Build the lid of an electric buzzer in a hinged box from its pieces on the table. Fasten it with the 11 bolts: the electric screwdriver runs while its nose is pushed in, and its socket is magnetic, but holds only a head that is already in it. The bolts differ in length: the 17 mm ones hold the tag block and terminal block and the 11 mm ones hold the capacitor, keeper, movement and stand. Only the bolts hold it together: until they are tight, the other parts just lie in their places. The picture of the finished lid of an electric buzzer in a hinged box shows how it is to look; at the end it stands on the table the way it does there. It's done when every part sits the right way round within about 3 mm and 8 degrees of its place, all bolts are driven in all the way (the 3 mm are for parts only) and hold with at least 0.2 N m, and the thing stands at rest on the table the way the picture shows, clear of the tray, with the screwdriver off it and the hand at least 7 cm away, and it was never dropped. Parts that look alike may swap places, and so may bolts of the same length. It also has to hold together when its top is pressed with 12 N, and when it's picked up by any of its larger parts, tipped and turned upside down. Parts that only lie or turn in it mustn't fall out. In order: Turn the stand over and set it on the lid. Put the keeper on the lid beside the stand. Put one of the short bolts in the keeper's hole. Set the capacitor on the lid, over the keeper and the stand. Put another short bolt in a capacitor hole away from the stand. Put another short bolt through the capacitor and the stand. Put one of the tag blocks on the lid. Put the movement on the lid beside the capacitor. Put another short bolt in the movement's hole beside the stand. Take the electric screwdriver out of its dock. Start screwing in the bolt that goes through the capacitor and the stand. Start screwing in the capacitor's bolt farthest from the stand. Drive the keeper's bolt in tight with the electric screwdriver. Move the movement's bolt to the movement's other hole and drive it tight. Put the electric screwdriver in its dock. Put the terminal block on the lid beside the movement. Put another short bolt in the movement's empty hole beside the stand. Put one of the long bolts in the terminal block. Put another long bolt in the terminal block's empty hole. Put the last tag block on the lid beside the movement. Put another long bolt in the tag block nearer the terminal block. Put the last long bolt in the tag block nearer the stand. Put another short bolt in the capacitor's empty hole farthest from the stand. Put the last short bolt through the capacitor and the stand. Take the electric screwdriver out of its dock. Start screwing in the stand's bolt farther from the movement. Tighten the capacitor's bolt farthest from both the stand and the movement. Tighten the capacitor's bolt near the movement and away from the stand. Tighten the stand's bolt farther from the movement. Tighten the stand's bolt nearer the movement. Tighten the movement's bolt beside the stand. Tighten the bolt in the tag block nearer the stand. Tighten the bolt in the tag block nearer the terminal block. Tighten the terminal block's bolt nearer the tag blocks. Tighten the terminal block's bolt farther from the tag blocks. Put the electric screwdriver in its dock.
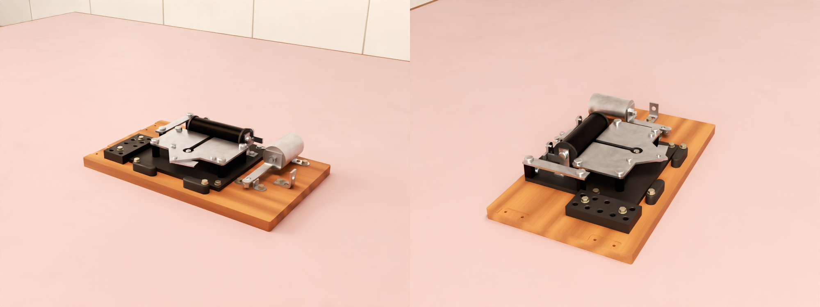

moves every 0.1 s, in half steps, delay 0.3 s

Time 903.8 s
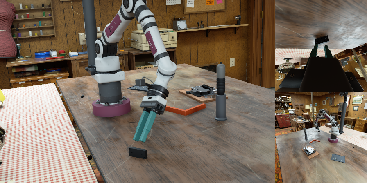C515 R494602489459575448559478422023

R496502498507524472500
R496502498507524472500
R498500497508524474500
R498500497510524473500
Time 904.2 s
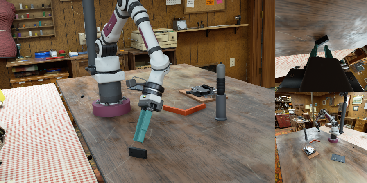C515 R494602488467586461536473411023

R496500498510524473500
R497502500507524472500
R499502498507524472500
R498502497508524474500
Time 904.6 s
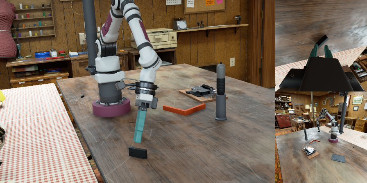C515 R493602488480594471514473405023

R495502496508524474500
R495502496507524472500
R496500495507522472500
R498500497510522473500
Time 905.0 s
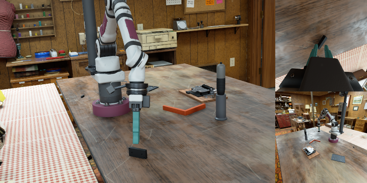C515 R492603487493597478494478403023

R497502500510524473500
R496502498508524474500
R496500498507522475500
R496500498505518479500
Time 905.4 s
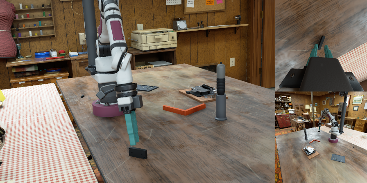C515 R492603486511598485471489405023

R497502500505514484500
R498502501503510488500
R500502500501506492500
R500500500500504497500
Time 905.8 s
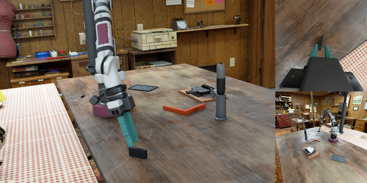C515 R491603486526595487455500411023

hold
hold
hold
hold
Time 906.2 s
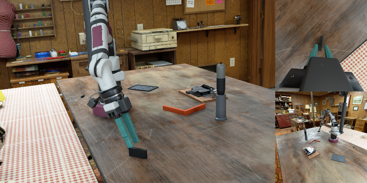C515 R491604486532594487450505414023

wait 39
R500502500501500502500
R500504497504500505500
R503506498505500511500
R507508500507500520500
R509510498509500526500
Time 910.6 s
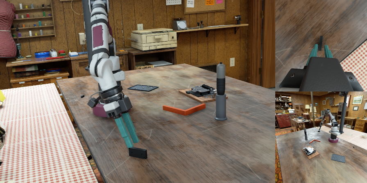C515 R491604486531594487450505414023

R509510498510502527500
R508510497510502527500
R505514496509500526500
R502518499506500518500
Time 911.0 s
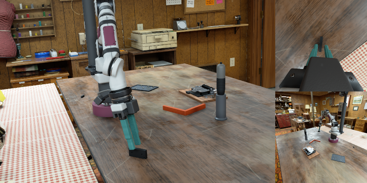C515 R492605485516598493449502414023

R502516499502500509500
R502514499
R500510500
R501506502
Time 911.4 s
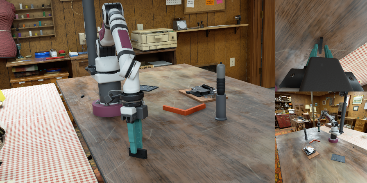C515 R493609485500600499448499414023

hold
hold
R500500500500500500483
hold
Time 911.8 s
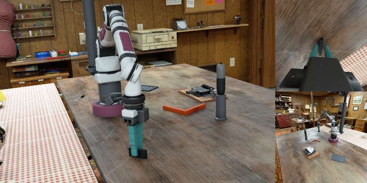C515 R493611485500600499448499414023

hold
hold
hold
hold
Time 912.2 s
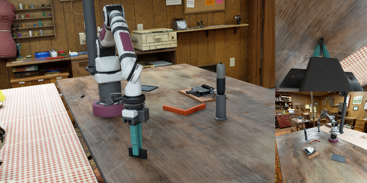C515 R493611485500600499448499414009

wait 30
R499494498
R501488502500502500500
R513478511500506500500
R527472523500512500500
R546474538500524500500
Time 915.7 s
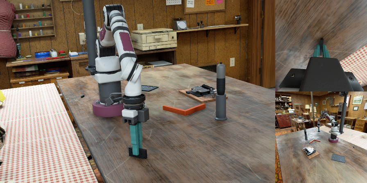C515 R493610485500600499448499414009

R562482554500532500500
R566494556501534502500
R566506553503536500500
R562516551502534499500
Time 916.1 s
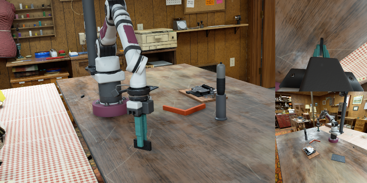C515 R499605490500600498440498420009

R553524548500530497500
R534526530502520499500
R517524513
R506518505
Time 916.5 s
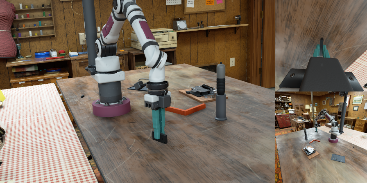C515 R513606501498600498421497438009

R503510500499500498500
hold
R500504500500500500509
hold
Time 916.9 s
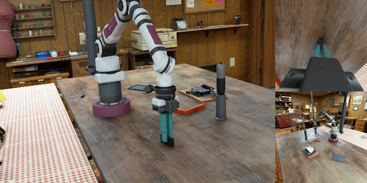C515 R518610505498600499416498446009

hold
hold
hold
hold
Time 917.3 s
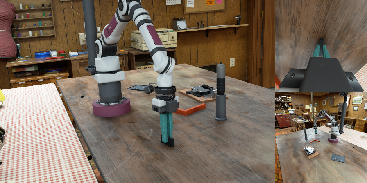C515 R518611505498600498416498446009

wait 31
R502498499
R502492499
R500486500
R498476501502502499500
R498474501506508498540
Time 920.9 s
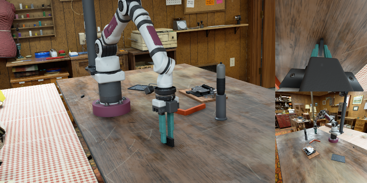C515 R518611505499600498416498446018

R499482498515518497540
R498488497521524495540
R496492498524528495540
R496496498524530495500
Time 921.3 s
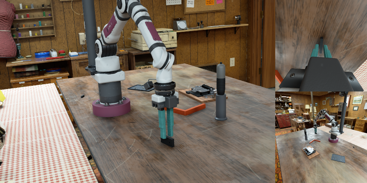C515 R518606505499600500415500448019

R497498500524530495500
R497498500524530495500
R496498498524530495500
R498498497524528495500
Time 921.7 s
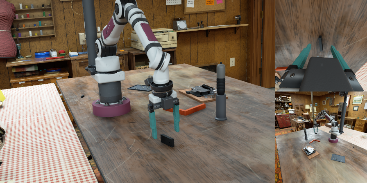C515 R518604505505599516406510467074

R496498498524528495500
R497498500522530493500
R496498498522530493500
R496498495524528495500
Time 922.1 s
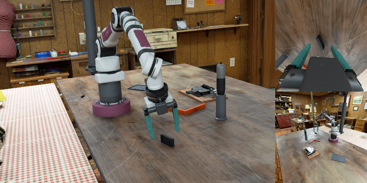C515 R517604504513594532402517491074

R498500497524528495500
R498500497524530495500
R498498497524530495500
R498498497522530493500
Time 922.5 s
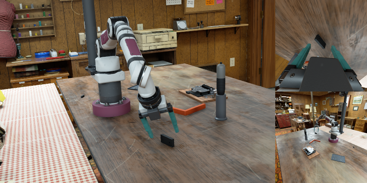C515 R516603503525586544403520516074

R498498497522530493500
R499498498524528495500
R496498498524528495500
R496498498524530495500
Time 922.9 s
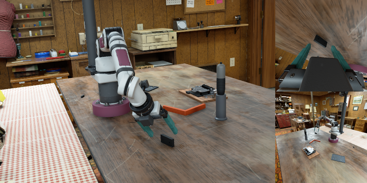C515 R516603502539577551411519540074

R496498498524530495500
R496498498522528493500
R496500498521528495500
R496502498519526496500
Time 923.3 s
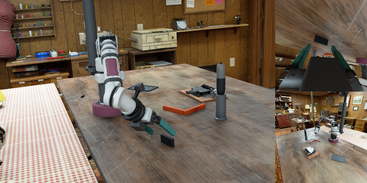C515 R515602502552567553421514559074

R496502498516520495500
R496502498513516498500
R497500500509510498500
R498500501504506499500
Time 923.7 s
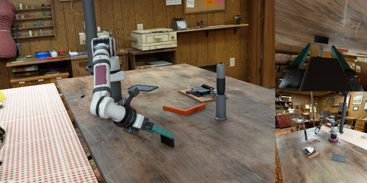C515 R514602501565556551436505576074

R500500500
hold
hold
hold
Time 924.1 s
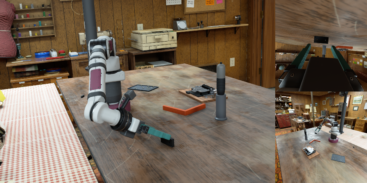C515 R513603501572550548444499583074

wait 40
R500500500498500501500
R501498502498500504500
R502496503494500509500
R504496502489500515500
R506496501487500522500
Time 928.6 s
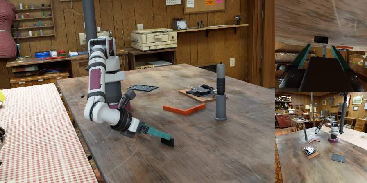C515 R513603501572551548445500583074

R505496504485500526500
R504498505481500529500
R504498502480498530500
R504498502481498531500
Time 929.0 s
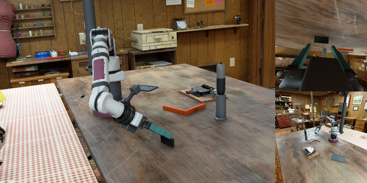C515 R514602501566561544445499583074

R505500504481500531500
R506502505481500531500
R508502504481498531500
R507500502481498531500
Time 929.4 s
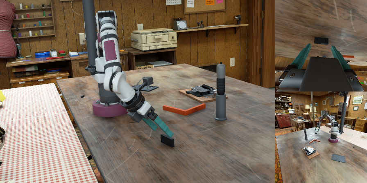C515 R515601502550580534445499583074

R506498501480500530500
R505498504480500530500
R505500506481500531500
R505502506481500531500
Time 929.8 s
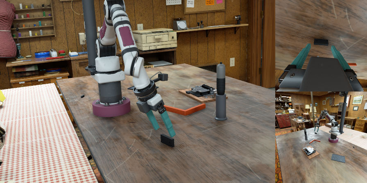C515 R517602503532592523445499583074

R506500505480500530500
R505500504480500530500
R505502504481500531500
R506502505483500530500
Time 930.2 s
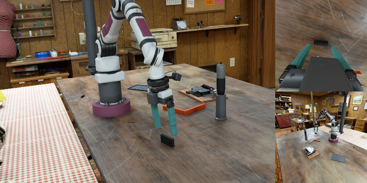C515 R518602504507600506445499584074

R505500504481500529500
R504500502483500525500
R504504502487500519500
R504504502491500514500
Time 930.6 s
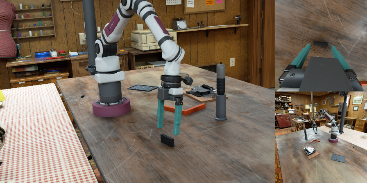C515 R520602505485599492445498584074

R502502503493500510500
R501502502
hold
hold
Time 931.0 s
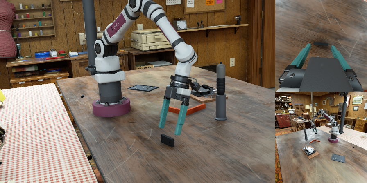C515 R521603506470594482446499584074

hold
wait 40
R500502500498500501500
R498506501498500504500
R497512500496500508500
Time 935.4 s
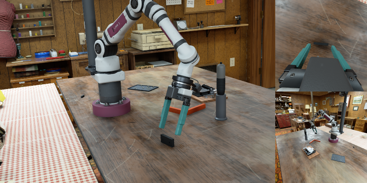C515 R521603506468593481446499584074

R497520500489500513500
R497524500488500514500
R497524500491500512500
R496522498
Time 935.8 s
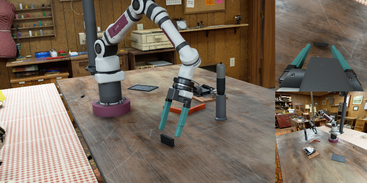C515 R520604506465591479446498584074

R495518496
R498514497498500501500
R500510497
hold
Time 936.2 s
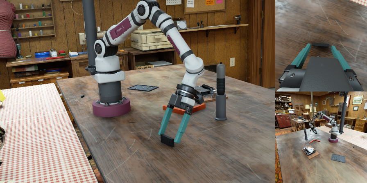C515 R520610505458587474446499584074

hold
R500500500500500500478
hold
hold
hold
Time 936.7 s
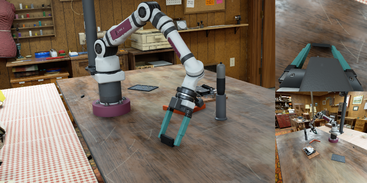C515 R520612505457586473446500584074

hold
hold
hold
R500500500500500500490
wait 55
R500498500
R500496500
R500492500
R500486500502498499500
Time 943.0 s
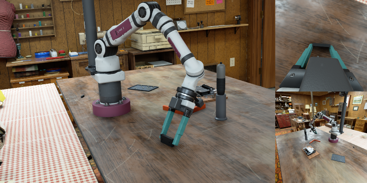C515 R520612505457586473446500584059

R502478506501496502500
R505470514502492503500
R512468526505484506500
R518470541507476510500
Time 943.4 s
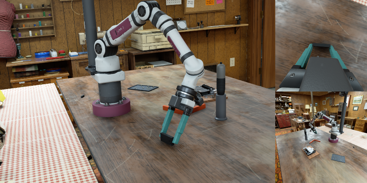C515 R520610505458587473445500584059

R522474553509472513500
R522476561509470513500
R521482562509468513500
R520486557511468515500
